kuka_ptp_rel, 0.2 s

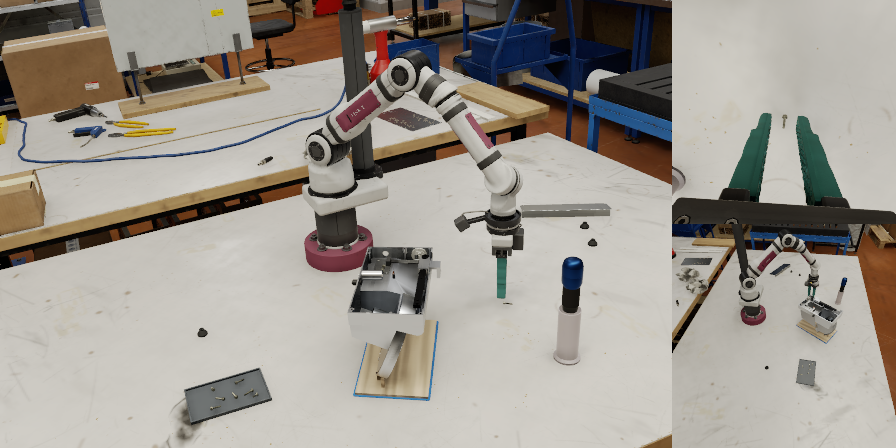R joints -30 45 95 -13 46 -36, 380 216 42, 0 -1 -100, -81 59 -1, 26. Camera 1382 -471 818, -85 29 -45, 37 92 -10

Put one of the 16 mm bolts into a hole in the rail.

PTP_REL {A1 -0.12, A2 0.84, A3 -0.16, A4 0.22, A5 -0.80, A6 0.35}
